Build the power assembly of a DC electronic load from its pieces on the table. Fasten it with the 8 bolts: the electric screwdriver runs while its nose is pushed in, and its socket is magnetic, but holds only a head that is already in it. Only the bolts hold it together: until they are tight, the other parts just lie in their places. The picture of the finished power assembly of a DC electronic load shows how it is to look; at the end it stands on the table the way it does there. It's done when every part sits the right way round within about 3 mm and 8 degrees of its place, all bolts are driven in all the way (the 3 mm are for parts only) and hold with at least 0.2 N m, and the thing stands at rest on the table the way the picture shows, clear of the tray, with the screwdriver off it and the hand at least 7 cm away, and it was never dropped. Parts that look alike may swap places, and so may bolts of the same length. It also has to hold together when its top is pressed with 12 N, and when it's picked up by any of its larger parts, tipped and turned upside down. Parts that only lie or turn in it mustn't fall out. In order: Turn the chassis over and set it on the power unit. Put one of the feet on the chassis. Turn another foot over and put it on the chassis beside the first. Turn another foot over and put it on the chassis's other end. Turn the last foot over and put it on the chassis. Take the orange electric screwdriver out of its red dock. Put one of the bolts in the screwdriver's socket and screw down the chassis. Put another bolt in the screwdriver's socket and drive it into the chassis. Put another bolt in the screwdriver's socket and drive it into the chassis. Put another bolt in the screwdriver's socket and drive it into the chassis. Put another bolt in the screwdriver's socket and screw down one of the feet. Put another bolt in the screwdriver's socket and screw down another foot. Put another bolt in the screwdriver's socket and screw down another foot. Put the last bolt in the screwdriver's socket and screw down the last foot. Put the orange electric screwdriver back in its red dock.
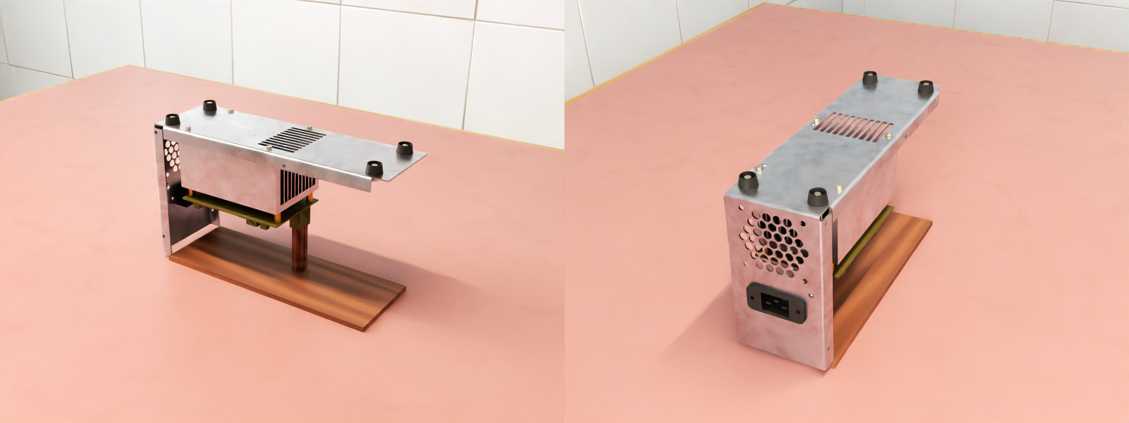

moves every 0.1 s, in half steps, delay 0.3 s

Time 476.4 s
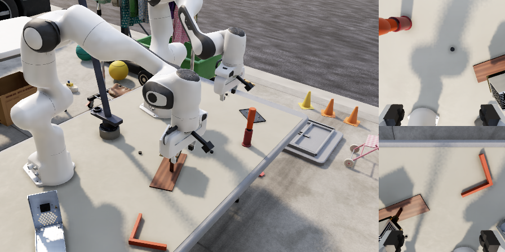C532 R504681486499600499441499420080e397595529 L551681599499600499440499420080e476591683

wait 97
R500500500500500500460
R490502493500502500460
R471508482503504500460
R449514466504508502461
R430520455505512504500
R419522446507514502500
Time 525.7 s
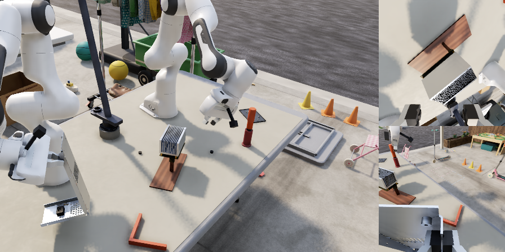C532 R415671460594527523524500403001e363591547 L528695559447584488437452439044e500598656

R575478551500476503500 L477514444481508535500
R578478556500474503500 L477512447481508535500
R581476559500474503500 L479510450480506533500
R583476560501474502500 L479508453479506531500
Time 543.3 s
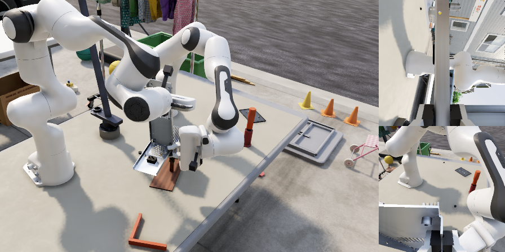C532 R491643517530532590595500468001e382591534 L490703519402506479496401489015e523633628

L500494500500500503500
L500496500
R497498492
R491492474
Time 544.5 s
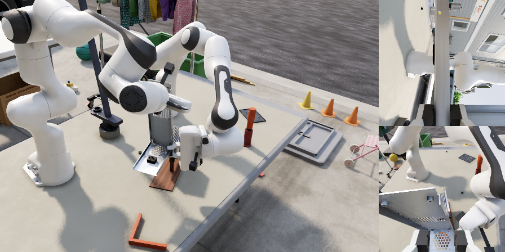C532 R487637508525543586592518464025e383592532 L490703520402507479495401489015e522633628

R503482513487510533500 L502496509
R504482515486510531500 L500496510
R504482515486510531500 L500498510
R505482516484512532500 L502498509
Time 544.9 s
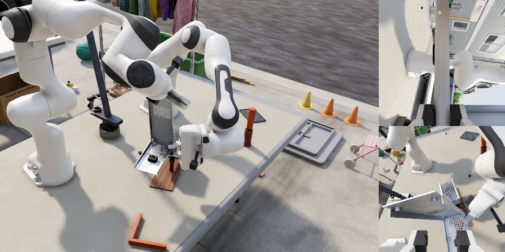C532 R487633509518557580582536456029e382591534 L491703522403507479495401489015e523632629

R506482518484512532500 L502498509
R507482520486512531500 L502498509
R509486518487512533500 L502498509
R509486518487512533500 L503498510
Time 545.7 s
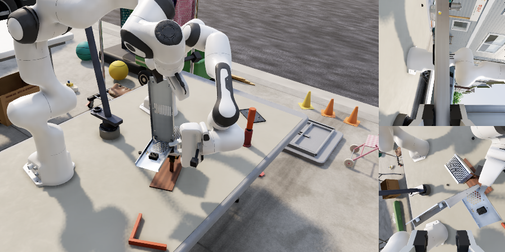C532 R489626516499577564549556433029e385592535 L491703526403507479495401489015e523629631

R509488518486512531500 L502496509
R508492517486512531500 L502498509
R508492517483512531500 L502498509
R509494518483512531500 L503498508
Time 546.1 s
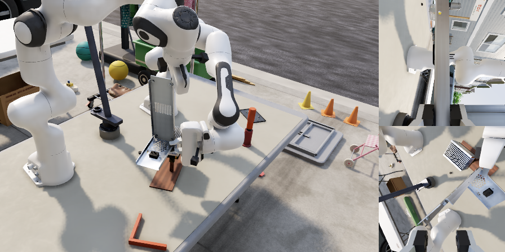C532 R491623520487582556529557423029e389593533 L491703528403507479496401489015e523628632

R508494517483512531500 L503496508498500501500
R509496516483512531500 L502498509
R509496516483512531500 L500498510
R508498514483512531500 L499498508
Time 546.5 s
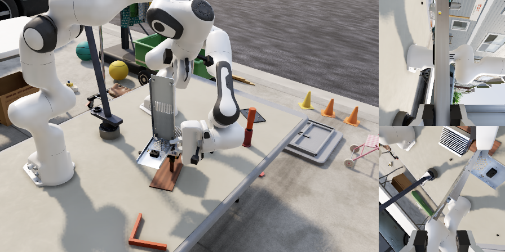C532 R493622523474584548508552415029e396595529 L492703529403507479496401489015e523627633

R505500514483512531500 L500498507
R505500516483510531500 L502498509
R503504518483510531500 L502498509
R502508519483510531500 L502496509
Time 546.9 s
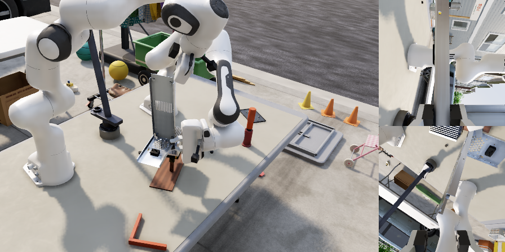C532 R495621526460582541489540409029e405599526 L492703531403507479495401490015e523626634

R496516521483510531500 L500496507
R489524521483510531500 L502498506
R480530520487508525500 L501498504
R478530517493504513500
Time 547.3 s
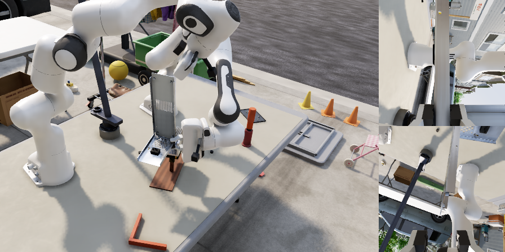C532 R495623530446577535474524406029e415605525 L492703533403507479495401490015e523625635

R483522511496500505500 L500496503
R491508504
R498504501500500500500 L500498500
hold
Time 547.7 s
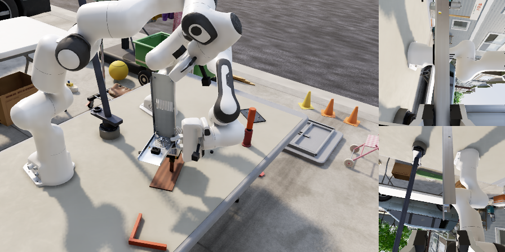C532 R491629534437571531467511406029e416605526 L492703534403507479495401490015e523624636

hold
hold
L500498500500500503500
hold
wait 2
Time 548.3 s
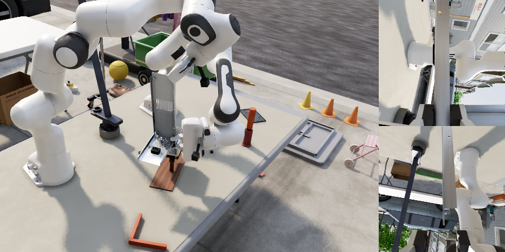C532 R491629534437571531467511406029e415604527 L492703534403507479495401490015e523624636

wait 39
R490508503
R478518507502500499500
R473522511
R476524511
R479522511
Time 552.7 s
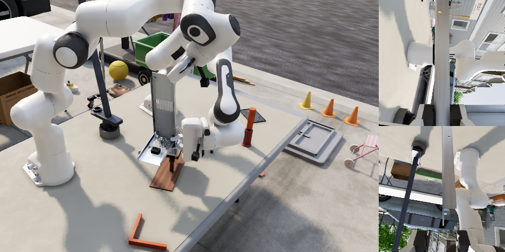C532 R490630534437571531467511406029e414603527 L492703534402507479496401490015e523624636

R480518510
R488510504
hold
R500500500
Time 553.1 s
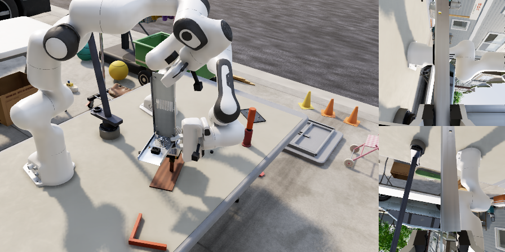C532 R485635536437571531467512406029e406599530 L492703534403507479496401490015e523624636

R501500502500498500470
hold
R500500500500500500500
hold
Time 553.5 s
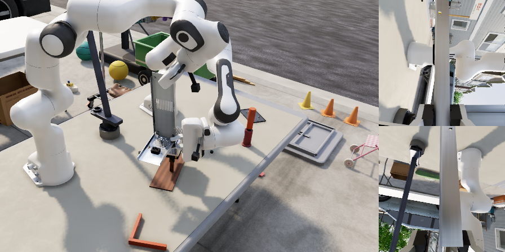C532 R484636537437571531467512406029e404598531 L492703534403507479496401490015e523624636

hold
hold
hold
hold
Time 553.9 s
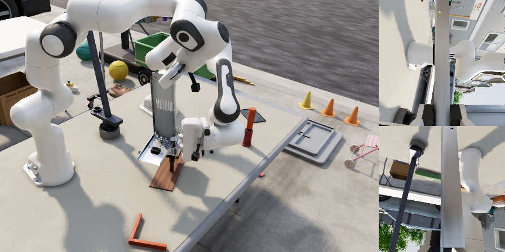C532 R484636537437571531467512406001e405598531 L492703534402507479495401490015e523624636

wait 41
R500496500502500499500 L502496506501500502500
R501488502508500497500 L507488520507500500500
R501480502515500493500 L515480539515500496500
R504472502521502491500 L521470554521502494500
R506470505526502491500 L525462569525502493500
R509468508531502488500 L529456581530502490500
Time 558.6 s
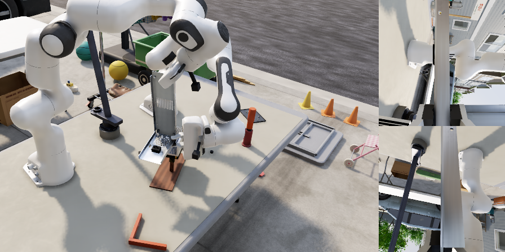C532 R484635537437570534468516407001e404598531 L493701537403508479494401486015e523623637

R509472511533502487500 L532452588531502488500
R510478510535502486500 L537450590533502487500
R512488509535502486500 L540452588534502489500
R512496509535502486500 L540456585536502488500
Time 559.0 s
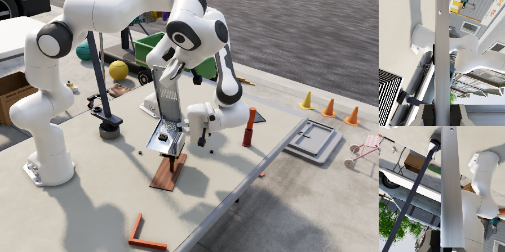C532 R485629539443566548469537412001e404598529 L499693552404519482488407466015e517611647

R512506509536502488500 L536460580534502489500
R512514509536502488500 L535464579534502489500
R511526504536500488500 L533470573536502488500
R509536506536500488500 L532476568535500486500
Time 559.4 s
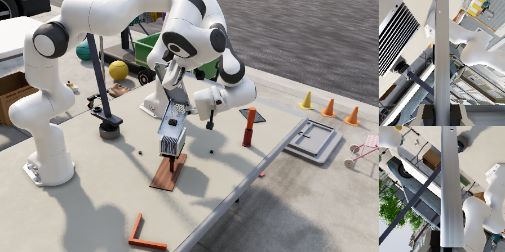C532 R487627541449557564474561425001e403598527 L507684570406532489479421443015e507600658

R508550504536500488500 L529484561536498488500
R507564500537498489500 L526494553536498488500
R506578495536496490500 L521506544534498489500
R504590492534496492500 L514518537534496489500
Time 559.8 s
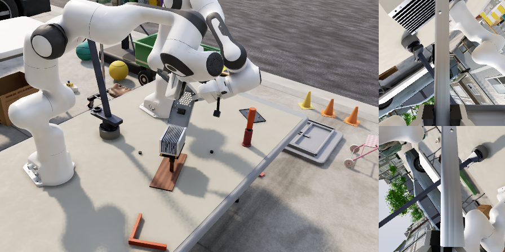C532 R489633542454543577482581444001e402598526 L513678585410543499473441424015e500596665

R501600489532494493500 L505530529531496488500
R495606484530494493500 L497540520528496491500
R493606480526494495500e538538454 L493548510524496492500
R491606479522494496500 L488554504521494491500
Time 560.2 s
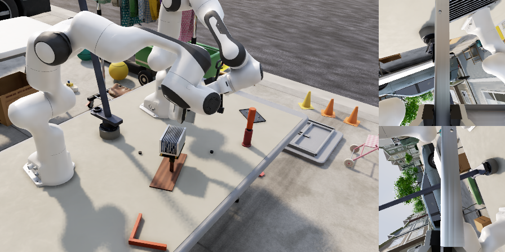C532 R490650540455526585491594466001e406601521 L517680594413549509471465411015e498595667

R489606476520494497500 L485560497520494493500
R486606475518494497500 L481566492516496495500
R485604474514494499500 L480568487514496495500
R486598475512496499500 L482568486511496494500
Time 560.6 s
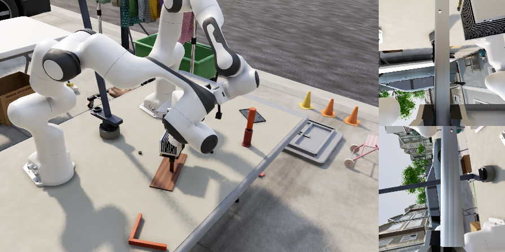C532 R489672537452513587498599484001e414608512 L515691596416552515473484405015e500596665

R490590477510496500500 L483566485509496496500
R489580479508496501500 L485562484506496498500
R490566480 L488552484503498498500
R492548486 L492540486500498497500
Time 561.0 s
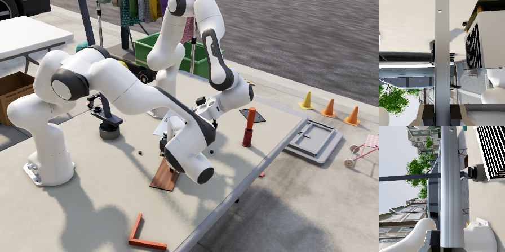C532 R486694531450505586501600495001e422619504 L511705593417553518475494403015e505599659

R496534491501500502500 L496528491
R498516494 L499514496
hold
hold
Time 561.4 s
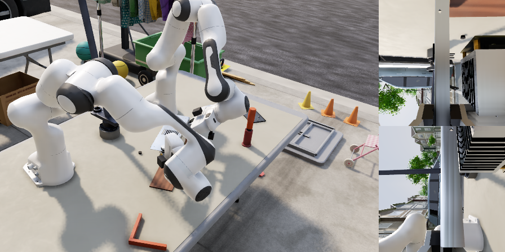C532 R484706528448503585501600498001e427628499 L508715590417553519476498403015e510603654

hold
R500500500501502504500
hold
L500498500
hold
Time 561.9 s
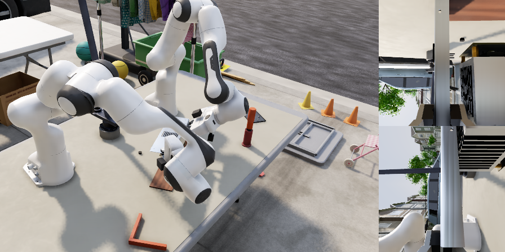C532 R484708528448503585502600498001e427629499 L508717590417553519476498403015e511604653

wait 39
R500500497 L502498499500500500500
R499504496501500504500 L500502497
R500508493500500507500 L501506494500500503500
R499508496 L500510497500500503500
R499508498 L502508499
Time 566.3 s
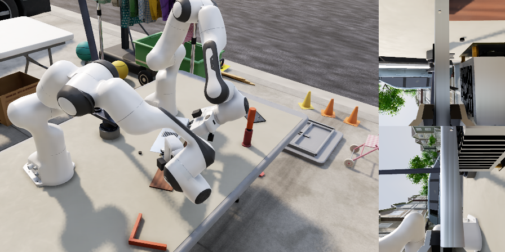C532 R484708527448502585501600498001e428629499 L508717590417553519477498403015e511604653

R500508500 L503508500
R500508500 L503506500
R500506500 L503506500
R500504500 L503506500
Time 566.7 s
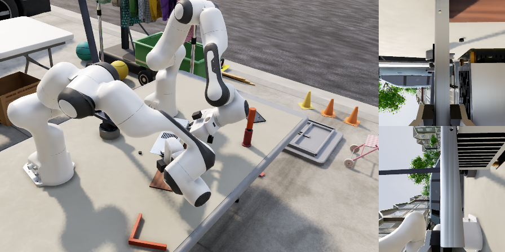C532 R484709527448501585499600498001e428631498 L508718589416551519476498403015e513606652

R500504500 L503506500
R499504498 L503504500
R499506498 L500504500
R499506498 L500504500
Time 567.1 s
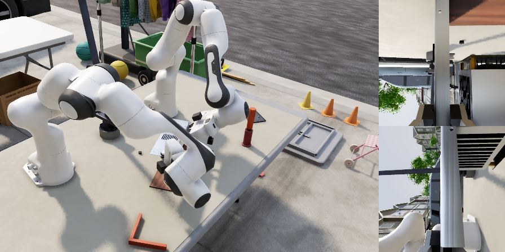C532 R484711527448501586499600498001e429632498 L508720589416551519476497403015e514607651

L500504500
R500502500 L502502499
R500502500 L502502499
R500504500 L503502500
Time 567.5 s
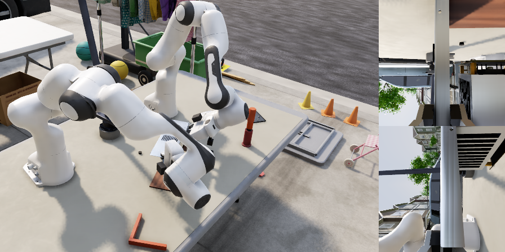C532 R484712527448501585499600498001e429633497 L508721589416551519476497403015e515607650

R500504500 L501504502
R498506501 L501508502
hold
R500506500 L500510500
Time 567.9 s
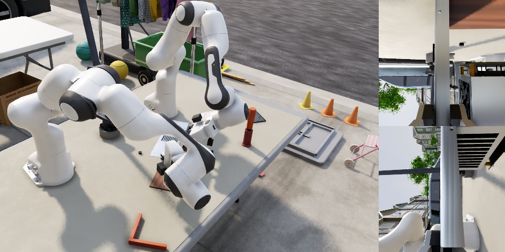C532 R485713527448501585499600498001e429633497 L508722589416551519476498403015e515607650

hold
hold
hold
hold
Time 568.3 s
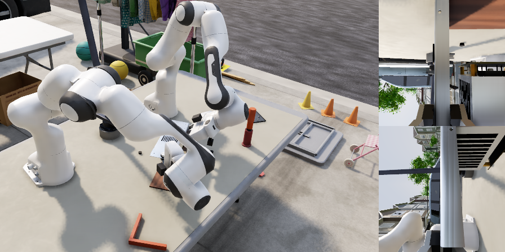C532 R484713527448501586499600499001e429633497 L508722589416551520476498403015e515607650

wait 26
R498502501 L500506500
R500500500 L502502499
L500500497
R500500497 L501500494
L501500494
R498502497 L501500494
R498500497 L501500494
R499500496 L500500493
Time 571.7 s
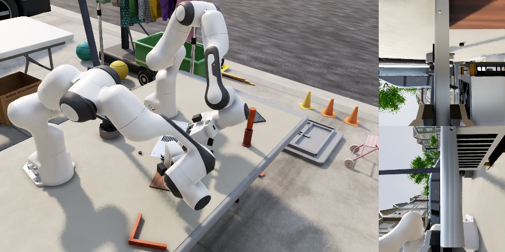C532 R485713526448501585499600499001e429634497 L508722589416551519476498403015e515608650

R499500496
L499500496
R499500498 L499500496
R499500498 L499500496
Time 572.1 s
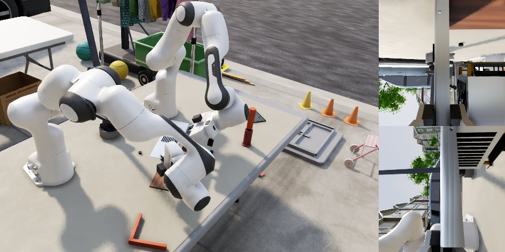C532 R485713526448501586499600499001e429634497 L508722588416551520476498403015e515608650

L498500497
R498500501 L497500500
L497500502
R498500504
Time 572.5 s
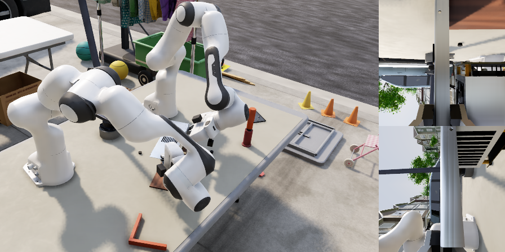C532 R484713525448501586499600499001e429634497 L508722587416551520476498403015e515608650

L498500504
R501500504 L501500504
hold
L504498502
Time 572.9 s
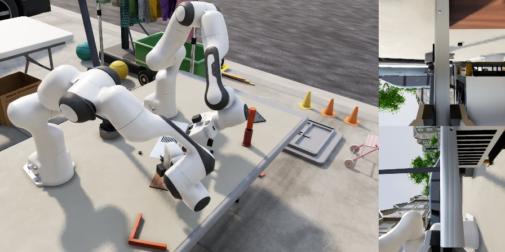C532 R484713525448501585499600499001e429634497 L508722588416551519476498403015e515608650

L504498499
R500498497
R500500497 L503498498
R499502498 L503500498
R500504500 L503502498
R500504500 L503504498
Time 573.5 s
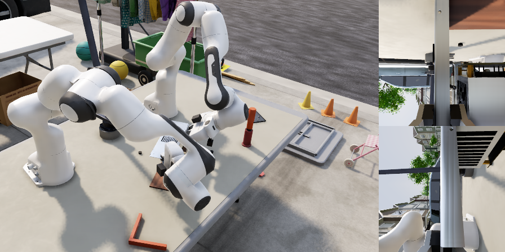C532 R484713526448501585499600499001e429634497 L508722588416551519477498403015e515608650

hold
hold
R499502498
hold
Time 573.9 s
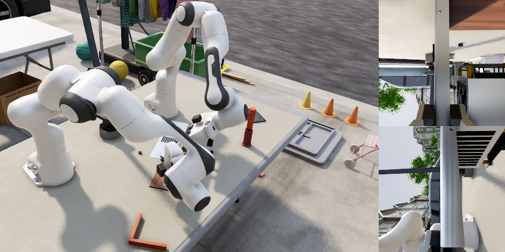C532 R484713526448501585499600499001e429634497 L508722588416551519476498403015e515608650

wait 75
R500502500498500501522 L502504499498498501515
L502504499498498501504
hold
R500500500500500503500
hold
hold
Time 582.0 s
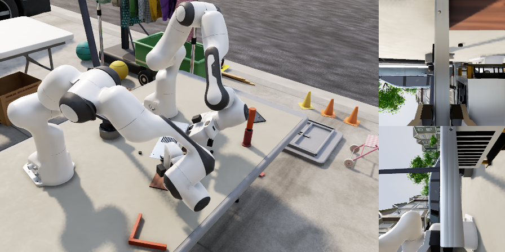C532 R484714526448501585500600499010e429634497 L508722588416551519477498403025e515608650

R502500499 L502498499
R511500484 L517490499
R522500466 L535482503499500498500
R516504445496500498500 L548484526498500494500
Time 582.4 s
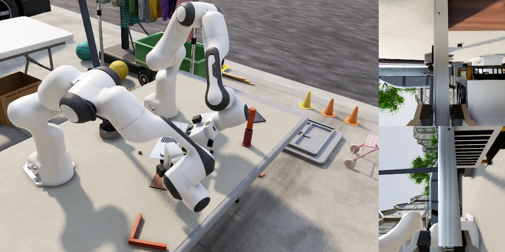C532 R484714526448501585499600498023e429634497 L508723588416551518477498403019e515608650

R495508434492500499500 L550492555499500488500
R462510431485500497500 L548500582498500484500
R432512434479500496500 L537506595497502482500
R414514437478500494500 L535510602495500481500
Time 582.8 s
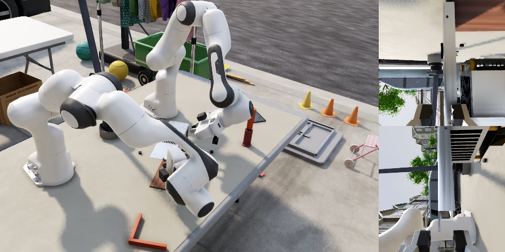C532 R487714517448503585499600496023e430638495 L515720591418554518477497403019e515607651

R409518437476500495500 L534510600495500481500
R410516438475500494500 L534512600495500481500
R411512440474502492500 L535514599497502480500
R409512444472502493500 L538514599497502480500
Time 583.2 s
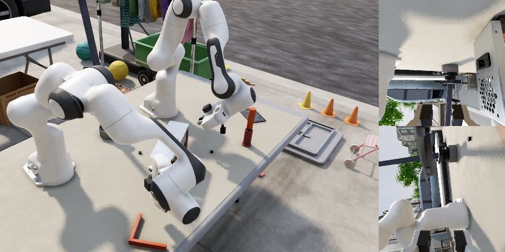C532 R473717504449516584502599483023e424631493 L523721611425564516477497403019e509601660

R404514447472502493510 L539510601498502481500
R402516451472502493500 L538510602498500481500
R401518450470502493500 L538514602497500480500
R401518453470502493500 L536514603497500480500
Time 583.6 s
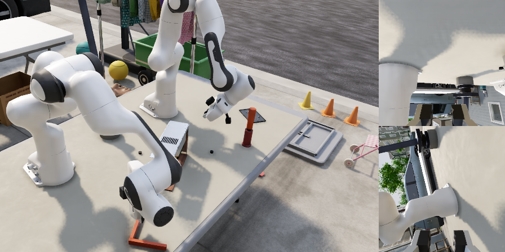C532 R454720492451533581506594465023e414619495 L531724631434574514476497403019e503596669

R399518457468504492500 L536514603497502480515
R397520461468504492500 L535512602497502480500
R398520465466504491500 L534512600497500480500
R400520471466506491500 L535512599497500480500
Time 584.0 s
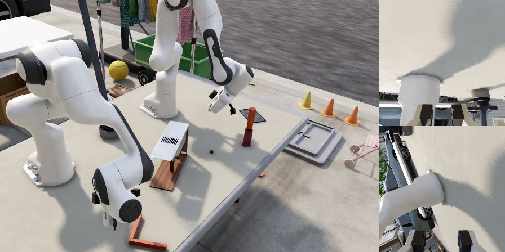C532 R433724481455551574509584447033e404609499 L538726653444582511476497403019e497593676

R399518474467506490500 L537512600498502481500
R398518475467506490500 L538512602498502481500
R397520473467508490500 L539512601497500480500
R395520472467508490500 L539516601497500480500
